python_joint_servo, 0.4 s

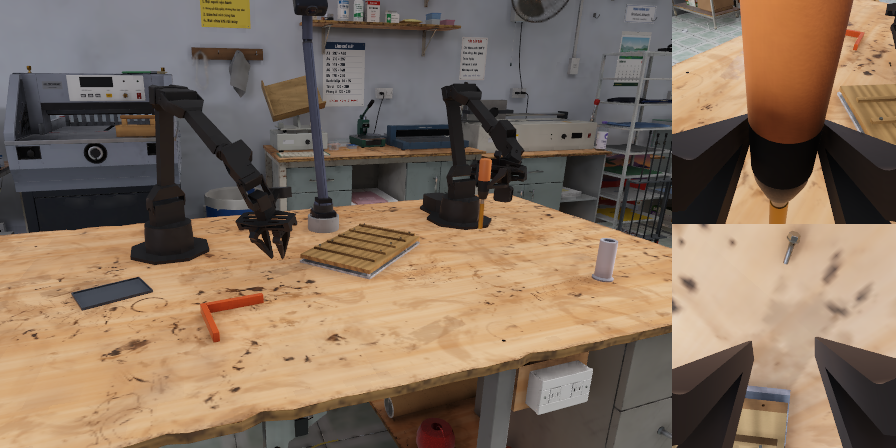R joints 32 7 117 24 55 63, 325 -226 817, -14 31 -94, -72 -68 -12, 30. L joints -6 -17 142 88 60 59, 368 324 957, 47 -82 -31, -87 -50 -1, 30. Camera 1417 -471 1230, -90 33 -29, 34 94 1
right.servo_j([0.551, 0.126, 2.046, 0.423, 0.967, 1.099])
right.gripper.move(0.030)
left.servo_j([-0.105, -0.304, 2.486, 1.533, 1.055, 1.024])
left.gripper.move(0.030)

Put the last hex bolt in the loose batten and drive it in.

right.servo_j([0.309, 0.210, 2.062, 0.709, 1.048, 1.051])
left.gripper.move(0.020)
